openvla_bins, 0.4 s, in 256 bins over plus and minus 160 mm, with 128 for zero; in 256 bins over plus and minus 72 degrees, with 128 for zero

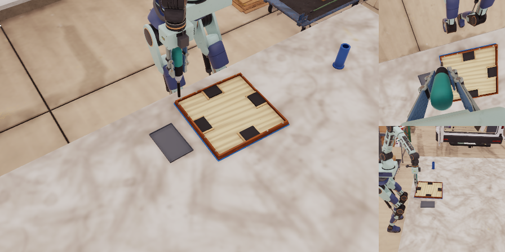R -40 -198 1316, 1 62 78, 83 -44 34, 35. Base. Camera 1099, -1 -63 -78

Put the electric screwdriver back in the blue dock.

168 110 130 128 128 128 1 128 128 128
